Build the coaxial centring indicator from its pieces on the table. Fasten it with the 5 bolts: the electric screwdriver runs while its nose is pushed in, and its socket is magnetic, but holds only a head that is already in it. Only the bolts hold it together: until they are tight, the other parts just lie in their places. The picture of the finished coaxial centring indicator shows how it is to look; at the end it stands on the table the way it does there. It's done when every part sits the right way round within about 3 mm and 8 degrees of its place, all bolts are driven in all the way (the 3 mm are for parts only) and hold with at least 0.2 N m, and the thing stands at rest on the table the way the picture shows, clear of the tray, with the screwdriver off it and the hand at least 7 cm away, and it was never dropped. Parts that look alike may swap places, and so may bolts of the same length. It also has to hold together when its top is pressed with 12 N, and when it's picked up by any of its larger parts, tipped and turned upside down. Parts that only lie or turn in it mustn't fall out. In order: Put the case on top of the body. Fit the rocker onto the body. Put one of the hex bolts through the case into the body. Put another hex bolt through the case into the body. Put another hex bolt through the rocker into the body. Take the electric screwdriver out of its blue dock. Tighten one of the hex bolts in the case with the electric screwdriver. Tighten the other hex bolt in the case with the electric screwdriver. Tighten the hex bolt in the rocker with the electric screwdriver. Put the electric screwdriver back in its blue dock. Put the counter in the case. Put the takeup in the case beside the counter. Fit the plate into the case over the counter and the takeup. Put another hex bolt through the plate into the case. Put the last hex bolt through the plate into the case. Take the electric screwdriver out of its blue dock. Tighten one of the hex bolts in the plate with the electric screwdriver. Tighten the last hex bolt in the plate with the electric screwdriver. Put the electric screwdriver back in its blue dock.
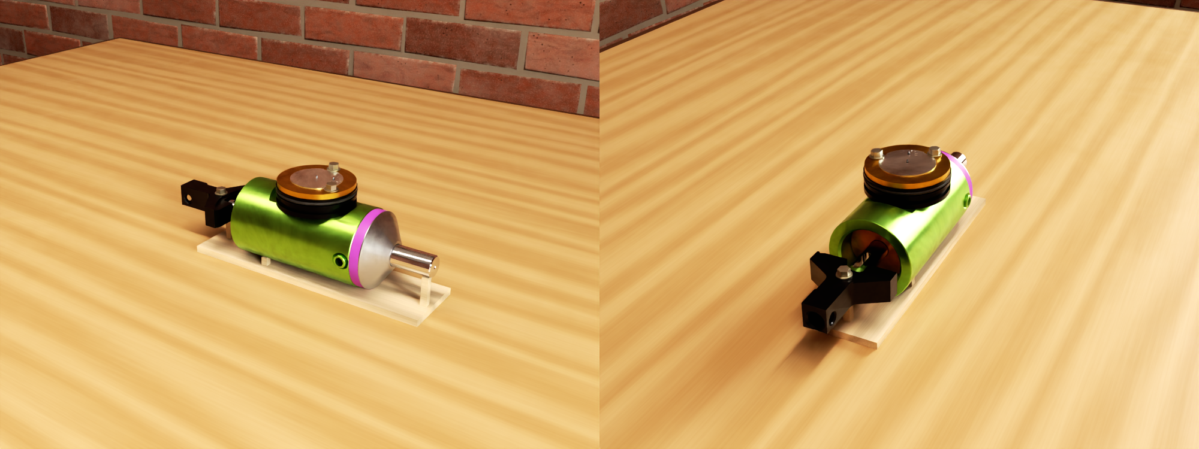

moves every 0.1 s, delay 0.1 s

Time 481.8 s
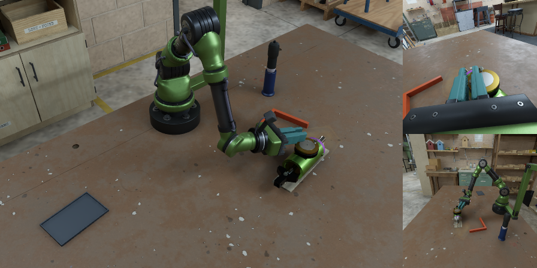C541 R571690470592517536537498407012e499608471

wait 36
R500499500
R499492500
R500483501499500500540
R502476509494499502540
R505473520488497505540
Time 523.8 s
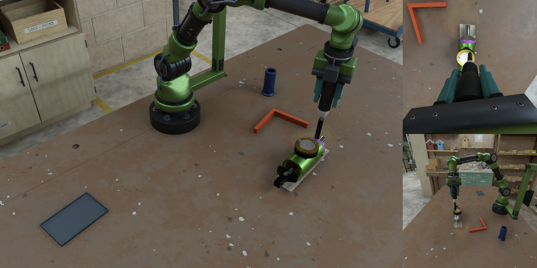C541 R581660467500600500589500454037e508598493

hold
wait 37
R500501500
R499503501
R499503501
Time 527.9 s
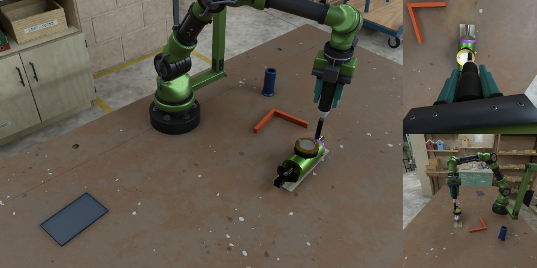C541 R581661467500600500589500454037e508598493

R500502501
R500502500
R500502500
R500501500
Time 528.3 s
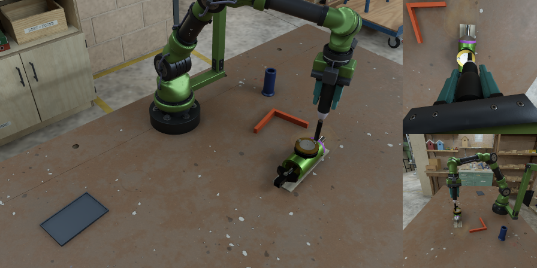C541 R580662467500600500589500454037e508598493

R500502500
R500503500
R499504500
R499505500
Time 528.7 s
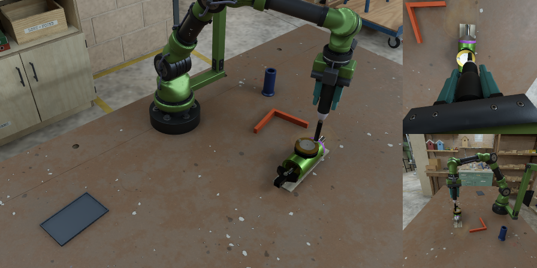C541 R580662467500600500589500454037e508597493

R499505500
hold
hold
R499504500
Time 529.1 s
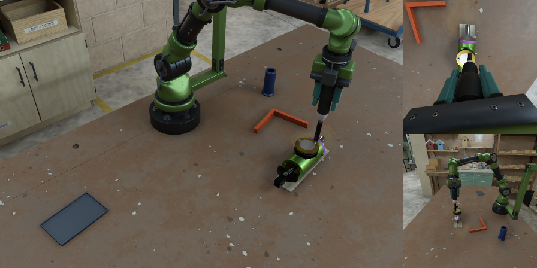C541 R580663467500600500589500454037e508597493

hold
hold
hold
hold
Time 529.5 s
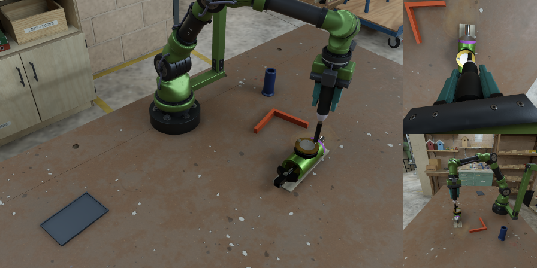C541 R580663467500600500589500454037e507597493

hold
hold
R500503500
hold
hold
R500503500
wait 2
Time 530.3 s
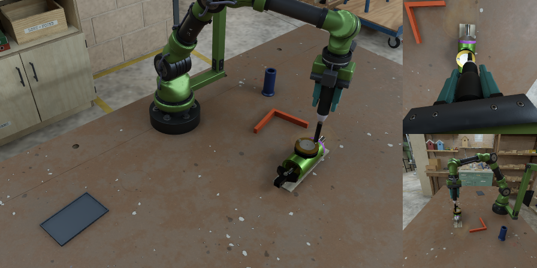C541 R580663467500600500589500454037e508598493

R499503500
hold
R499504500
hold
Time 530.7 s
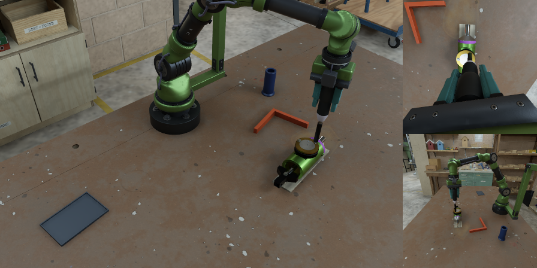C541 R580664467500600500589500454037e507597493

hold
hold
hold
hold
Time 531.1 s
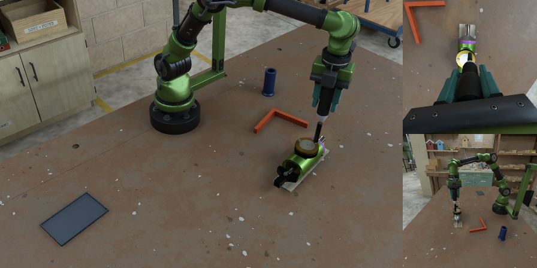C541 R580664467500600500589500454037e508597493

R500504501e500502496
hold
R500504500
hold
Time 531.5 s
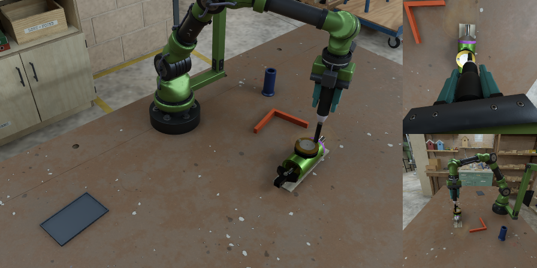C541 R580664467500600499589500454037e507598492

R500505500
hold
hold
hold
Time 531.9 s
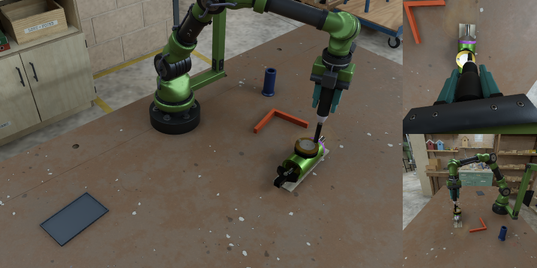C541 R581664467500600499589500454037e508598492

R500505500
hold
hold
R499504500
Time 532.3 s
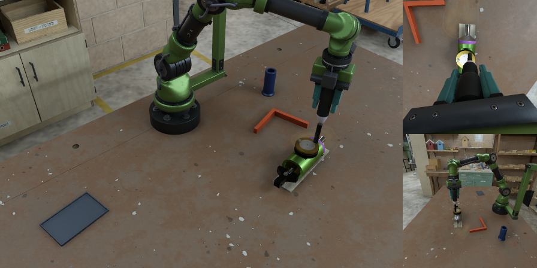C541 R581665467500600499589500454037e508598492

hold
hold
hold
hold
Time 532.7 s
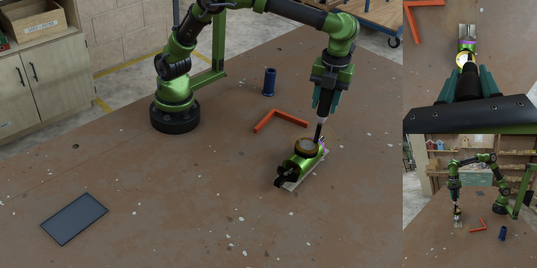C541 R580665467500600499589500454037e507598492

R500505500
hold
hold
R499504500
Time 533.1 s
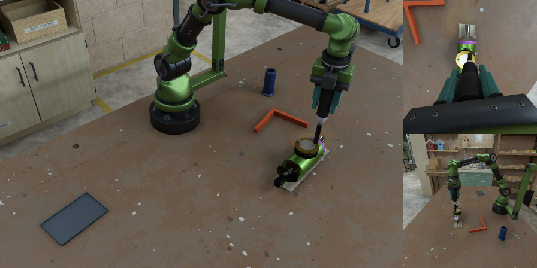C541 R581665467500600500589500454037e508598492

hold
R499505500
hold
hold
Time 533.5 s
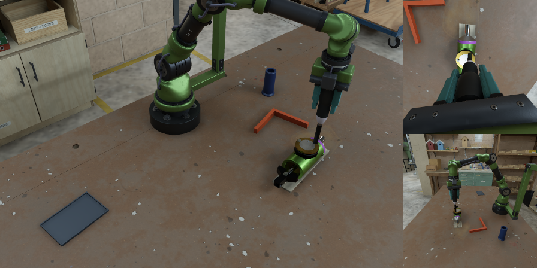C541 R580665467500600500589500455037e507598492

hold
hold
R499505500
hold
R499505500
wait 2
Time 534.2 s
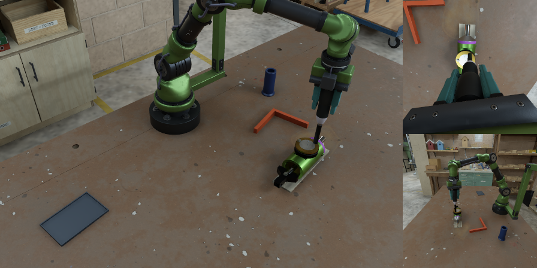C541 R580666467500600500589500454037e507598492

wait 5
R499502500500499500500
R499498500500496500500
R500495500500496500500
R500494499
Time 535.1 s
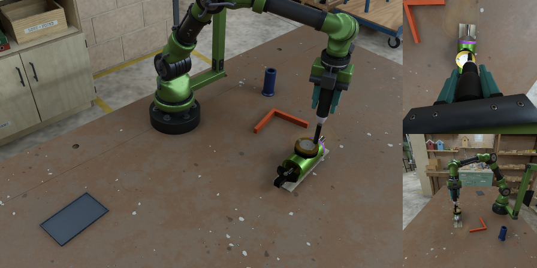C541 R580665467501600499591499458037e507598492

R500493500
R500494500
hold
hold
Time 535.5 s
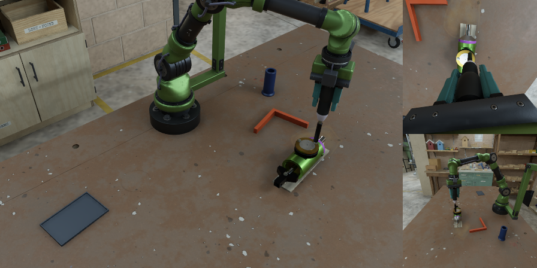C541 R580663467500600500591499458037e507597493

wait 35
R500498500
R500492500
R500485501
R497482512500498500500
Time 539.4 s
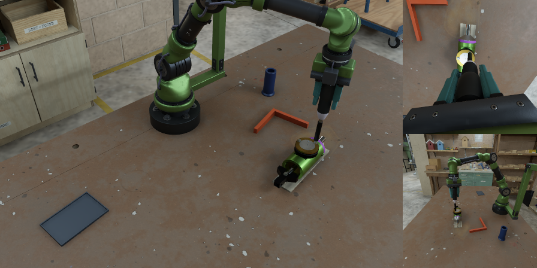C541 R580660467501600500591499458037e507597493

R493482527500496500500
R491483541500495500500
R491484548500494501500
R492486552500494501500
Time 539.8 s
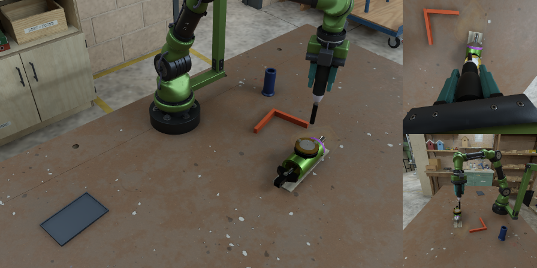C541 R577653482500600499594499465037e501592502

R493489553501494500500
R496491554501493500500
R498493555500493500500
R500494555500494500500
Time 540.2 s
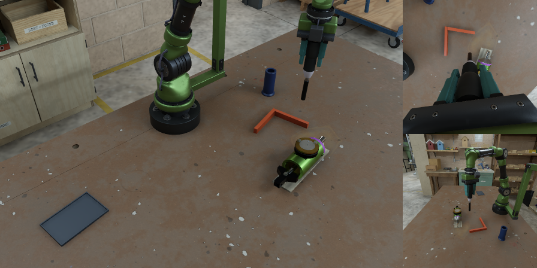C541 R575649505500600500597500474037e497589510

R501496554500494500500
R499497553500494500500
R495499553500493500500
R490500552501493500500
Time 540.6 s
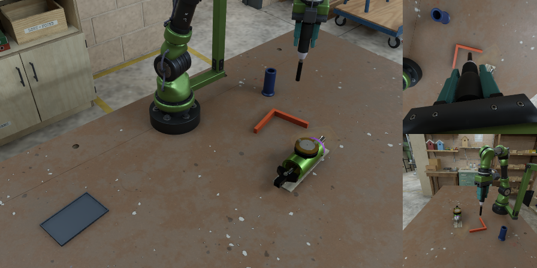C541 R574649528500600499599500483037e498589515

R485501551501494500500
R480504549500494500500
R475507547500494500500
R476511542501494501500
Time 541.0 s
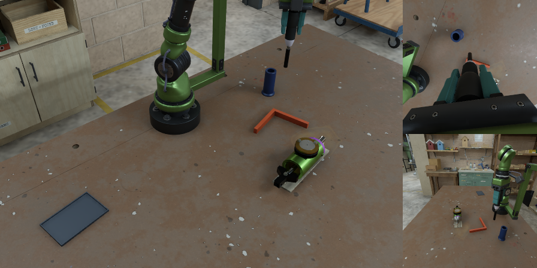C541 R566651549500600499600500492037e495588519

R480515534501495500500
R488518521
R495518509
R499517502
